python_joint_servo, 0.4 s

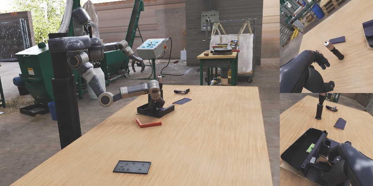R joints 12 38 -20 62 53 -89 -44, 521 -77 41, -32 18 -93, 51 86 -1, 21, tips 15 28 124, 23 65 125, 6 65 125, -10 43 56, -22 42 51. L joints 98 95 -80 127 81 -63 33, 382 323 252, 0 0 -100, -100 1 0, 40, tips 15 -19 124, 24 -74 125, 7 -74 125, -10 -40 66, -21 -39 59. Torso joints 555. Base. Camera 656 -1811 580, -12 96 -23, 99 11 -6
right.servo_j([0.206, 0.669, -0.341, 1.076, 0.921, -1.559, -0.762])
right.gripper.move(0.021)
right.move_thumb(0.015, 0.028, 0.124)
right.move_index(0.023, 0.065, 0.125)
right.move_middle(0.006, 0.065, 0.125)
right.move_ring(-0.010, 0.043, 0.056)
right.move_little(-0.022, 0.042, 0.051)
left.servo_j([1.715, 1.657, -1.395, 2.219, 1.409, -1.103, 0.581])
left.gripper.move(0.040)
left.move_thumb(0.015, -0.019, 0.124)
left.move_index(0.024, -0.074, 0.125)
left.move_middle(0.007, -0.074, 0.125)
left.move_ring(-0.010, -0.040, 0.066)
left.move_little(-0.021, -0.039, 0.059)
torso.move(0.555)
base.move(0.000, 0.000, 0.000)

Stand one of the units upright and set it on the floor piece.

right.servo_j([0.206, 0.666, -0.342, 1.076, 0.919, -1.558, -0.762])
right.gripper.move(0.027)
right.move_thumb(0.015, 0.025, 0.125)
right.move_index(0.024, 0.068, 0.125)
right.move_middle(0.007, 0.068, 0.125)
right.move_ring(-0.010, 0.042, 0.055)
right.move_little(-0.021, 0.041, 0.052)
left.servo_j([1.715, 1.658, -1.394, 2.219, 1.410, -1.103, 0.581])
left.move_index(0.024, -0.073, 0.125)
